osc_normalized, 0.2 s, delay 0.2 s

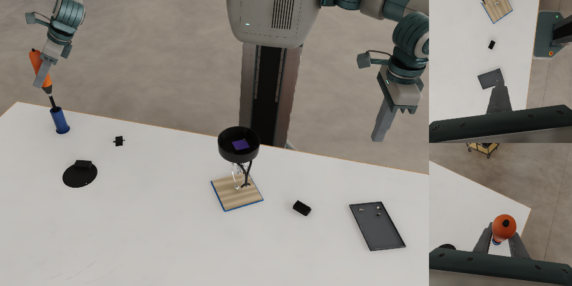R 452 -667 972, 20 -54 -82, -94 -34 0, 36. L 536 330 1030, 0 0 -100, -98 -18 0, 0. Base. Camera 1274 125 1626, -71 -19 -68, -26 97 -1

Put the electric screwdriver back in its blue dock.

[0.003, -0.003, -0.144, 0.000, 0.000, 0.000, 0.59, 0.000, 0.000, 0.000, 0.000, 0.000, 0.000, 1.00, 0.000, 0.000, 0.000]
